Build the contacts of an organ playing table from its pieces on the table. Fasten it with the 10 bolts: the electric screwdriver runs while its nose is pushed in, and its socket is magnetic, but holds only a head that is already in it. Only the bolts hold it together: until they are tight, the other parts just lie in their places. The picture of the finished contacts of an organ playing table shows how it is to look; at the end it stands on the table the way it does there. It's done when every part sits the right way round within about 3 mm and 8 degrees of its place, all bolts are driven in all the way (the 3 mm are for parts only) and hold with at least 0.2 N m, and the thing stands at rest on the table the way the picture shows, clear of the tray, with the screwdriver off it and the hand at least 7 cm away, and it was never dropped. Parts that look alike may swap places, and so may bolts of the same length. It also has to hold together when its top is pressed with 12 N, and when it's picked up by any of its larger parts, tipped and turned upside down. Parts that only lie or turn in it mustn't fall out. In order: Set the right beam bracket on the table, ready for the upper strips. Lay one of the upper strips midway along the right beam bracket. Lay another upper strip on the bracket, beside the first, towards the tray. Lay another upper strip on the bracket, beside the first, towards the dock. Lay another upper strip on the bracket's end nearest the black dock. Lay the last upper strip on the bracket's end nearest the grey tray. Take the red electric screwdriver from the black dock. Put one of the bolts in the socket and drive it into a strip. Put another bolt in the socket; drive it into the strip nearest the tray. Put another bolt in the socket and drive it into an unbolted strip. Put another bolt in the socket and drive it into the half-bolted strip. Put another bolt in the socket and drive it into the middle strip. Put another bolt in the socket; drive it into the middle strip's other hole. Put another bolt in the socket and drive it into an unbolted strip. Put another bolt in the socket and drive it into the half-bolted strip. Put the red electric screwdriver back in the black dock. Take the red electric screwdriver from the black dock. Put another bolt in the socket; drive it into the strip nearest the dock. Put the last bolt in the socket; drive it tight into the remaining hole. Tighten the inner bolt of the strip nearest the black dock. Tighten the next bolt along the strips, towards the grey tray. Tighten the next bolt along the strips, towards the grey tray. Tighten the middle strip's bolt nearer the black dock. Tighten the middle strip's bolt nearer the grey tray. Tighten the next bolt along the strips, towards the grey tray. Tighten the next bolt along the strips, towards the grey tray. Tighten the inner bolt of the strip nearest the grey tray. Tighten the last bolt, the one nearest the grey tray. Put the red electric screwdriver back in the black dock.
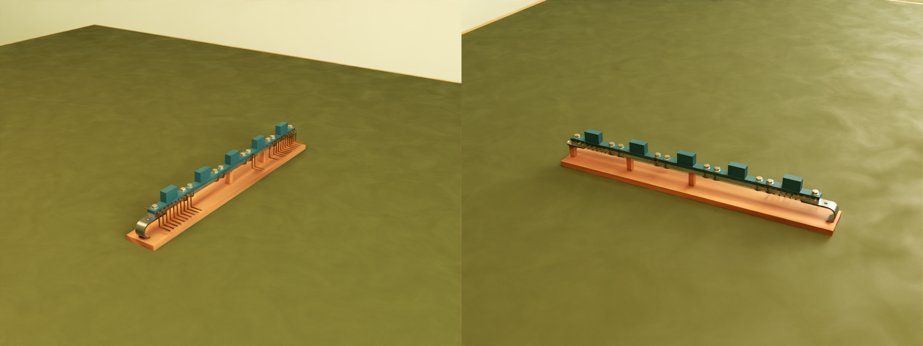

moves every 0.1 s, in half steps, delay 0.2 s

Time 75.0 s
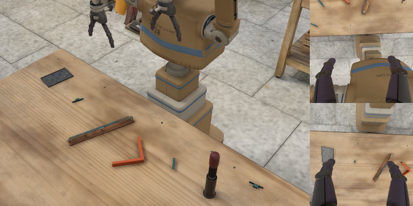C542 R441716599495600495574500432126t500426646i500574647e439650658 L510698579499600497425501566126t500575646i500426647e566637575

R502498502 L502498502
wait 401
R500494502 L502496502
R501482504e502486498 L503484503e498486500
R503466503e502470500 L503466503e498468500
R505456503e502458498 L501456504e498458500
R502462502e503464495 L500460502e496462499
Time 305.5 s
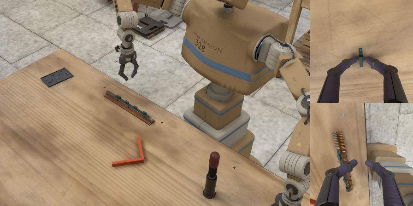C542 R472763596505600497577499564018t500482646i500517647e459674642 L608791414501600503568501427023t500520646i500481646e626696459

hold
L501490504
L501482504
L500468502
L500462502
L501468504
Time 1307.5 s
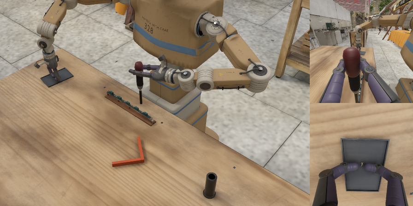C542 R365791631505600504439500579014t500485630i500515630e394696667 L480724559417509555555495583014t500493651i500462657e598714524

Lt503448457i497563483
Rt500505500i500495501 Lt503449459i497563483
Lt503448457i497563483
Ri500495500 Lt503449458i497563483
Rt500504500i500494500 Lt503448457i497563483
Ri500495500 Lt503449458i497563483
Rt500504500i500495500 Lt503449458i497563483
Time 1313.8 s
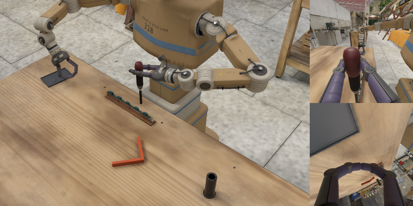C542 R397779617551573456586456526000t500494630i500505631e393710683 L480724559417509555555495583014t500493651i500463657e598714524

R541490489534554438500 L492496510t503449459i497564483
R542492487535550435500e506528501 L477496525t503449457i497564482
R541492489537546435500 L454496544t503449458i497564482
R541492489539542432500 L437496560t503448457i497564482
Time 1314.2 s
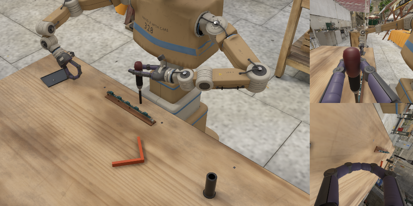C542 R404776612560560447559422479000t500494630i500505631e394718685 L480724560417509555555495583014t500493651i500462657e597714524

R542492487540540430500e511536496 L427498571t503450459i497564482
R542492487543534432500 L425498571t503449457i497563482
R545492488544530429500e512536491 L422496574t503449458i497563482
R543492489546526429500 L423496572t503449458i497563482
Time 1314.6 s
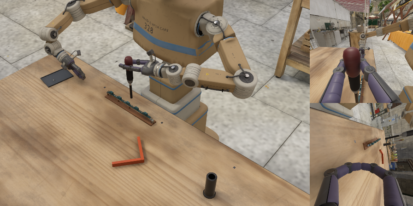C542 R410776608567545442507417444000t500494630i500505631e396724685 L467724571417509556556495583014t500493651i500463657e583720521

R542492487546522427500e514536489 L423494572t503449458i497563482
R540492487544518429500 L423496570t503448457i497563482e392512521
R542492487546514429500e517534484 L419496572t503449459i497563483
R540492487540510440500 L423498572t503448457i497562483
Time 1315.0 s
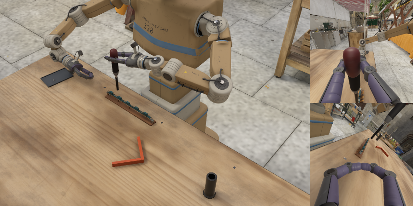C542 R416776605575528440458450424000t500494630i500505631e399732684 L451724586418509556556495583013t500493651i500463657e560725521

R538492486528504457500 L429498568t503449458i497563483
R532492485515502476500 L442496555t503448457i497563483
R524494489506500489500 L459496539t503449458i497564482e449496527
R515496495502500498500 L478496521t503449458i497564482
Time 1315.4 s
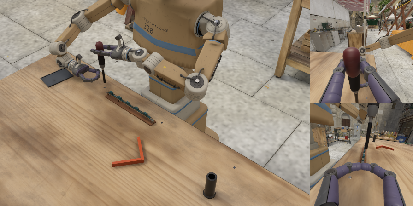C542 R423778602579512440440495420000t500494630i500505631e403739682 L434724601418509556556495583014t500493651i500462657e538728529

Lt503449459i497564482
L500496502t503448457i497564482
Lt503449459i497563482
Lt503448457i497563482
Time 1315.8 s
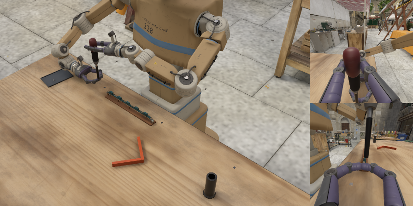C542 R426777600579510440440501420000t500494630i500505631e405741682 L427724606417509556555495583014t500493651i500463657e531727533

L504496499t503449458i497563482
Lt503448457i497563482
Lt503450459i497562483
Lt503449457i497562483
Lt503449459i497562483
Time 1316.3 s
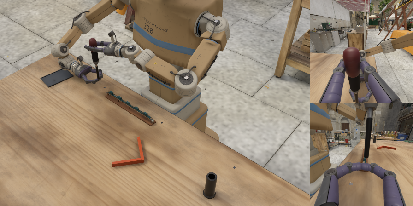C542 R426777600579510440440500420000t500494630i500505631e405741682 L427724606417509555555495583013t500493651i500463657e531727533

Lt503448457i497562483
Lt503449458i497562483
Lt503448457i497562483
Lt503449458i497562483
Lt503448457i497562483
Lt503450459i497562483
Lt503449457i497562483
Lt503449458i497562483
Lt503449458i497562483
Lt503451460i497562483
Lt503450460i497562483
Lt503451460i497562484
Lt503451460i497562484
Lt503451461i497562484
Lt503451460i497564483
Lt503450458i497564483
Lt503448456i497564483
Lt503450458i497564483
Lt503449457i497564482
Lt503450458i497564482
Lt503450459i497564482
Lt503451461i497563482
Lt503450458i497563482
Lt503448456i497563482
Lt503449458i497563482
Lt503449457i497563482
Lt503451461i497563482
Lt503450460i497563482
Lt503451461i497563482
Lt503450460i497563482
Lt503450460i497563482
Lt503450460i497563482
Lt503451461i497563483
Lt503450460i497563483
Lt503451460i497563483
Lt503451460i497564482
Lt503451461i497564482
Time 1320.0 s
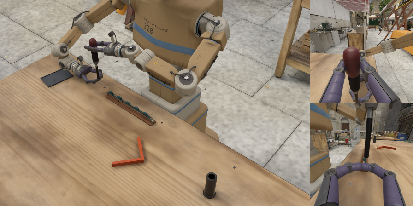C542 R426777600579510440440500420000t500494630i500505631e405741682 L427724606417509555555495583014t500493651i500463657e531727533

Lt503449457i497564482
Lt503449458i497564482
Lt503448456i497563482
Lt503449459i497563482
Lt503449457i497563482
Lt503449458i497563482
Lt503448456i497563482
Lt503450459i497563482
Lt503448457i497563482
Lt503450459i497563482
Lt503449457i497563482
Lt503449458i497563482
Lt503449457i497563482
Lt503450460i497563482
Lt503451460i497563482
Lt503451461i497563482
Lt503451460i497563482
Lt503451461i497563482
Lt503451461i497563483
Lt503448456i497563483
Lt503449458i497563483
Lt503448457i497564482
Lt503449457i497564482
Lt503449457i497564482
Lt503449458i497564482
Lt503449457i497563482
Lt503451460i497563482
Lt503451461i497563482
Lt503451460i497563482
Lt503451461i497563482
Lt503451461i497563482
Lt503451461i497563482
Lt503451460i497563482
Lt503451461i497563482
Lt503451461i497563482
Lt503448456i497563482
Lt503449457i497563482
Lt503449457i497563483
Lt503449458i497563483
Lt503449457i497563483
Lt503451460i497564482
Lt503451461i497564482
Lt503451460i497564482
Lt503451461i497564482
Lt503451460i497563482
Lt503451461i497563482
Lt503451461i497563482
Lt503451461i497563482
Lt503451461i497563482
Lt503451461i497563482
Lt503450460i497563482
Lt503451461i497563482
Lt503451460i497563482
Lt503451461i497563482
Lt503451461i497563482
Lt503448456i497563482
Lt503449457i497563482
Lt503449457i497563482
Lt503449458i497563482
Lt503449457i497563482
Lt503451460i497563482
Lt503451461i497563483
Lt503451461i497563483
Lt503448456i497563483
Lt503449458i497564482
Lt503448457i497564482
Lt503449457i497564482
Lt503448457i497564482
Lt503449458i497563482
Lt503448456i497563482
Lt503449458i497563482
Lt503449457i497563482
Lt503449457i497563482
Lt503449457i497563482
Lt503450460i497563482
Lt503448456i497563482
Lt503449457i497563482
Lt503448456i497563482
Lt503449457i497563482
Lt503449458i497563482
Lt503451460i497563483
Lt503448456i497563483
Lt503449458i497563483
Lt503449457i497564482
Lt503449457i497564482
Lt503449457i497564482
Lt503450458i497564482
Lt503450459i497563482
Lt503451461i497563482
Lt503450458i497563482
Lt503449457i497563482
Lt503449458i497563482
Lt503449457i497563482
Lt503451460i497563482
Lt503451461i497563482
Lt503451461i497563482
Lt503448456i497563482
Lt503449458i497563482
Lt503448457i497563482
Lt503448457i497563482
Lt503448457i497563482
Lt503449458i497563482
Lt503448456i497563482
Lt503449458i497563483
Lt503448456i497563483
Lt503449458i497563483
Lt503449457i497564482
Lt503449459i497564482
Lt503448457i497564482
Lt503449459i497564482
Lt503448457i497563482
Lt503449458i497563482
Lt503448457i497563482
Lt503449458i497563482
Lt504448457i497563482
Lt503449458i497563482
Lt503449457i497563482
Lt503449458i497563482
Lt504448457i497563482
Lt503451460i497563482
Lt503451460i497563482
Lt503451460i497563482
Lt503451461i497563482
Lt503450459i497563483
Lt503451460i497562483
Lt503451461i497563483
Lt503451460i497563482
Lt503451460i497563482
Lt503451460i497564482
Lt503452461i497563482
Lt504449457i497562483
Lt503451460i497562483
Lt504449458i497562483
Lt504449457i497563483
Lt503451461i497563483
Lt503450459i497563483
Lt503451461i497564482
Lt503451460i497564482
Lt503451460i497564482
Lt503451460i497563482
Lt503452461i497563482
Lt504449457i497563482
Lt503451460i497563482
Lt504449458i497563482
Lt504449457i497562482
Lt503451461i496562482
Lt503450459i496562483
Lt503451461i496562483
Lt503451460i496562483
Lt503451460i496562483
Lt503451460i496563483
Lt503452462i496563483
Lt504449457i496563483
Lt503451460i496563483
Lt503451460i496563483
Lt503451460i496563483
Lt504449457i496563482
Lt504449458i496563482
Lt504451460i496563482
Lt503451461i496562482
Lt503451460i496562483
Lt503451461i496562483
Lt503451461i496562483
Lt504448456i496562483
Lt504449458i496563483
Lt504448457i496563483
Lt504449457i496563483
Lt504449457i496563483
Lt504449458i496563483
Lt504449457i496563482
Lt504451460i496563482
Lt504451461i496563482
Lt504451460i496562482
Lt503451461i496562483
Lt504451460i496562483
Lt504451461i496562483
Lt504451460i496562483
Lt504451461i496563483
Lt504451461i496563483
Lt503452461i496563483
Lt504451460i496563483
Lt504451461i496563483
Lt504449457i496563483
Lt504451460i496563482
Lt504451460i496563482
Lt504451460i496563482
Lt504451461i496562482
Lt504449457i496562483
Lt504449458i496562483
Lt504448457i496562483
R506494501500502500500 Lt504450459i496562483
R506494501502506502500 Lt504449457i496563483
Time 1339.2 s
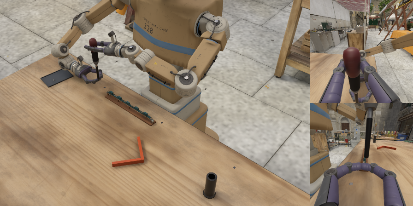C542 R426777600579510440440500420000t500494630i500505631e405741682 L427724606417509555555495583013t500493650i500463657e531727533

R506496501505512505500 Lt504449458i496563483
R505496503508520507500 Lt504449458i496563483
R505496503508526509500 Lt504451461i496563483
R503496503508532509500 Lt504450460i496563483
